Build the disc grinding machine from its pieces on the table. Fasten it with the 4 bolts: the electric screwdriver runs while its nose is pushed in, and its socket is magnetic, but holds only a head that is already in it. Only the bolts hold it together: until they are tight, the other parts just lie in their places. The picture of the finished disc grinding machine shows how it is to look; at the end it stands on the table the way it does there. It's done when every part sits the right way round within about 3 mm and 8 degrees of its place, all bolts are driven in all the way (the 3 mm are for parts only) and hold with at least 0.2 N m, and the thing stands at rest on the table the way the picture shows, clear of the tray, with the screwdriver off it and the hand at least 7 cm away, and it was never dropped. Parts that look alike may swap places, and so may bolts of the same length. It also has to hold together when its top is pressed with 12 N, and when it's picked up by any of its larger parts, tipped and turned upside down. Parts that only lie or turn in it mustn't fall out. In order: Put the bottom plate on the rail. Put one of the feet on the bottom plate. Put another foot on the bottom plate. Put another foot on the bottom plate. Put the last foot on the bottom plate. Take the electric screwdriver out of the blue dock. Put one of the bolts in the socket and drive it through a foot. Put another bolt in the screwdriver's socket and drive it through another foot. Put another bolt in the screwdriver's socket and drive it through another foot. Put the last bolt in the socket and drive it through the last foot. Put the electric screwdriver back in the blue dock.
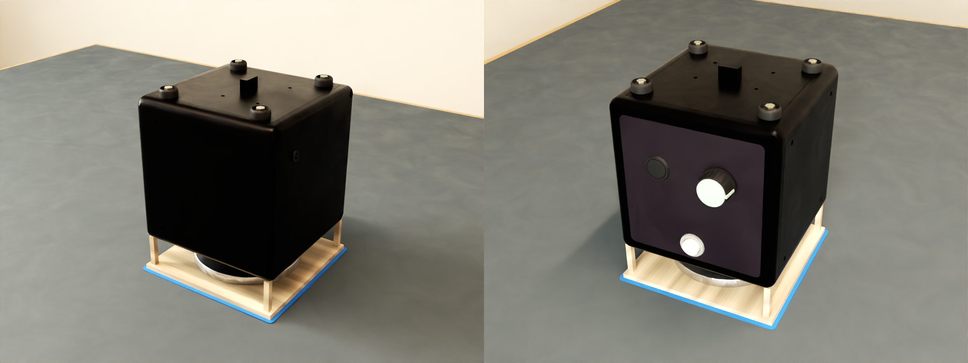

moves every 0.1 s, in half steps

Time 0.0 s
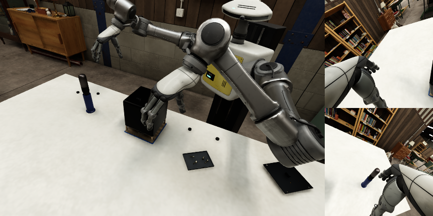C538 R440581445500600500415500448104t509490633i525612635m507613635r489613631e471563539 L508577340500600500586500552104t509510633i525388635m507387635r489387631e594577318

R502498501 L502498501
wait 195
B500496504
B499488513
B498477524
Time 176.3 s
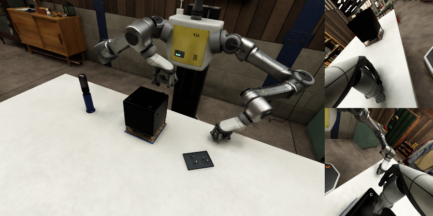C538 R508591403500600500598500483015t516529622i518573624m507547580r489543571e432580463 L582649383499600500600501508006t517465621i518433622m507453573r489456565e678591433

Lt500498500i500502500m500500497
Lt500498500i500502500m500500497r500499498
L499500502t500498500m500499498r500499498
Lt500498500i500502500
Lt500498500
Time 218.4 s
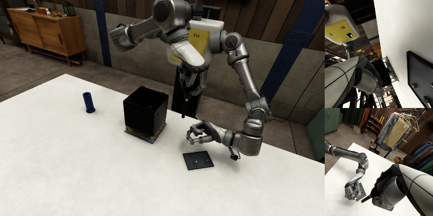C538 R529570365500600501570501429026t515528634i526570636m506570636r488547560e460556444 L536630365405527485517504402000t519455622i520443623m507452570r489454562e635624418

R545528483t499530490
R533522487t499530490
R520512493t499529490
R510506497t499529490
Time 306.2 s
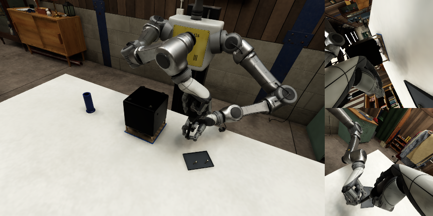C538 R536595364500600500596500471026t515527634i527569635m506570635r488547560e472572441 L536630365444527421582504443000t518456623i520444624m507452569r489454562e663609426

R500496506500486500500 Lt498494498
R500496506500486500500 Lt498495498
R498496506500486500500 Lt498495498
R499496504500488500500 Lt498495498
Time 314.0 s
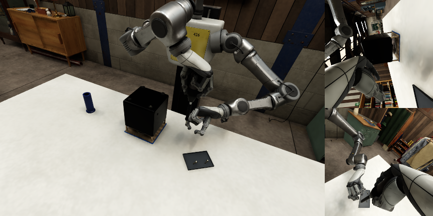C538 R531571367500600500597501476027t515527634i526570635m507570635r488547560e472557440 L541620367447541426584529455006t517465622i518433624m507453577r489456571e667606429

R463428537500522500500t507530490 L518454498549478523500m500500502
R456438543500530500500t507530490 L518456492549474523500m500500502
R448444547500536500500t507530490 L519458488549472523500m500500502
R444452554500542500500t507530490 L522462482549470523500m500500502
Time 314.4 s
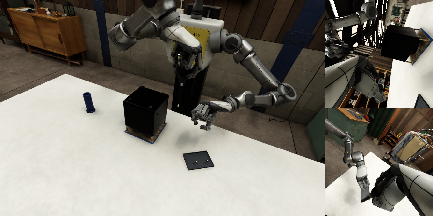C538 R521558376499600500588500453027t515527634i526570635m507570635r488547560e459555445 L545612365451559436583555488006t517465622i518433624m507453579r489456571e667610432

R440460559500544500500t507530490 L521470478548468520500
R434472561502546501500t507530490 L518484475547464518500
R432480562502546501500t507530490 L517496472546462515500
R434490563502544501500t507530490 L513512471544460512500
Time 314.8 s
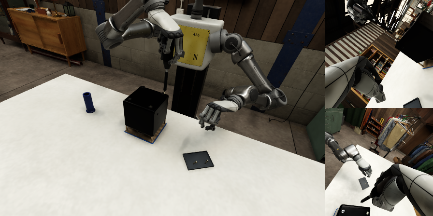C538 R507553389499600500567500426027t515527634i526570635m507570635r488547560e442556454 L550610359458575449572562531006t517465622i518433624m507453580r489456571e661619434

R438496564500544500500t507530490 L509524471544458512500
R443504562500544500500t507530490 L504536474543456510500
R443512560502544501500t507530490 L500542478542454507500
R445516556502542501500t507530490e448506547 L497544480540454502500
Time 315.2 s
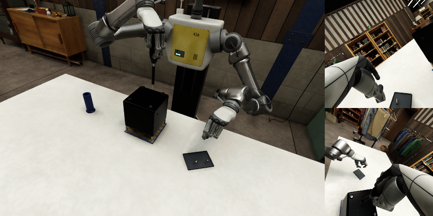C538 R495556402499600499539500408027t515527634i526570635m507570635r488547560e429559464 L551620354466587465551549571006t517465622i518433624m507453580r489456571e647630433

R446520552502540501500t507530490e445494554 L494546481540452500500
R453522546502536501500t507530490e449482556 L492548482539452500500
R464520540502530501500t507530490 L491548484536452496500
R476514529502522501500t508530490e475492531 L493548485534450494500
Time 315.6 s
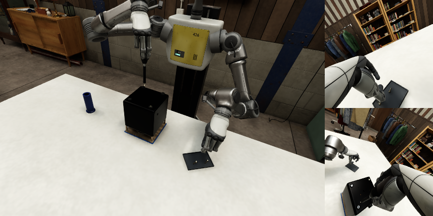C538 R486561412499600500514500401027t515527634i526570635m507570635r488547560e419557475 L550631351476595481521524595006t517465622i518433624m507453580r489456571e630636429

R484510520502516501500t508530490e482486525 L493548485533452491500e417502475
R489504511t508530490e487484518 L494544487529458492500
R497496507500504500500t508530490e491484514 L495536492522464491500
Rt508530490 L495530496516474491500e454494487
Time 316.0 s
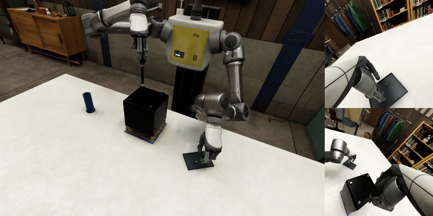C538 R484562414499600500508501400027t515527634i526570635m507570635r488547560e415554480 L549640349484599496492503600006t517465622i518433624m507453580r489456571e615637425

R501494503t508530490 L495512496509484493500
Rt508530490 L498504499
Rt508530490 L499502502501498498500
Rt508530490
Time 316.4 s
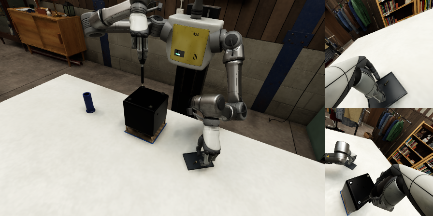C538 R484562414499600501508501400027t515527634i526570635m507570635r488547560e415553480 L549642348486599498487500599006t517465622i518433624m507453580r489456571e611636424

Rt508530490
Rt508530490
Rt508530490
Rt508530490 L501498503
Rt508530490
Rt508530490
Rt508530490
Rt508530490
Rt508530490
Rt508531490
Rt508531490
Rt508530490
Rt508530490
Rt508530490
Rt508530490
Rt508530490
Rt508530490
R501498503t508530490
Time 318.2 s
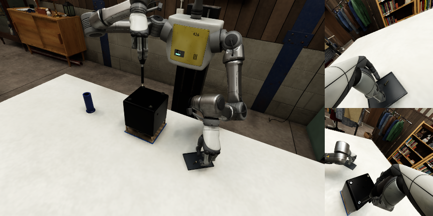C538 R484562414499600501508501400026t515527634i526570635m507570635r488547560e415553480 L549642348487599498487500599006t517465622i518433624m507453580r489456571e611636424

R503500503t508530490
R505502504t508530490
R507504505t508530490
R505504504t508530490
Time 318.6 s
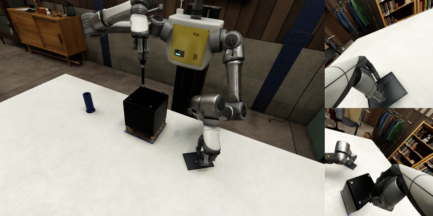C538 R485563414499600501508501400026t515527634i526570635m507570635r488547560e415553480 L549642348487599498487500599006t517465622i518433624m507453580r489456571e611636424

Rt508530489m499485493
Rt508530489
Rt508530490i497485496
Rt508530490
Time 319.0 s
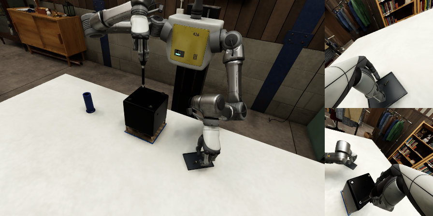C538 R485564414499600501508501400026t515527634i526570635m506570635r488547560e415554480 L549642348487599498487500599006t517465622i518433624m507453580r489456571e611636424

Rt508530490
Rt508531490i497485495
Rt508531490
Rt508530490
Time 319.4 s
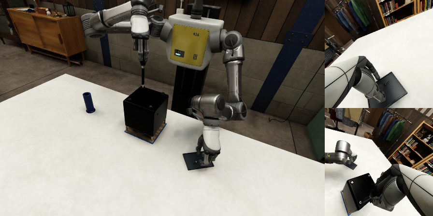C538 R485564414499600501508501400027t515527634i525570636m506570635r488547560e415554480 L549642348487599498487500599006t517465622i518433624m507453580r489456571e611636424

Rt508531490
Rt508531490
Rt508531490
Rt508531490
Rt508531490
Rt508531490
Rt508531490
Rt508531490
Rt508531489
Rt508531489
Rt507531489
Rt507530490
Rt507530490
Rt507530490m500486494
Rt507531489
Rt507530489
Rt507530490
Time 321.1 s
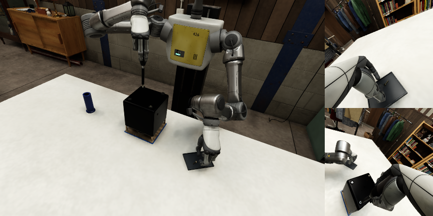C538 R485564414499600501508501400027t515527634i525570636m506570635r488547560e415554480 L549642348487599498487500599006t517465622i518433624m507453580r489456571e611636424

R502496505t507530490
Rt507530490
R503498503t507530490
R501500503t507530490
